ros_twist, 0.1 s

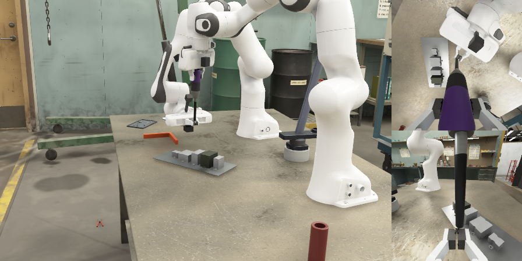R 388 -168 883, -18 98 0, 98 18 0, 3. L 386 -153 1078, 1 -1 -100, -75 -66 0, 37. Camera 793 1525 1346, -23 -93 -27, -97 23 1

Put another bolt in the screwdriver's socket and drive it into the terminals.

right_twist: {linear: {x: 0.000, y: 0.000, z: 0.000}, angular: {x: 0.00, y: 0.00, z: 0.00}}
right_gripper: {position: 0.006}
left_twist: {linear: {x: -0.005, y: -0.004, z: 0.023}, angular: {x: 0.00, y: 0.00, z: 0.00}}
left_gripper: {position: 0.000}
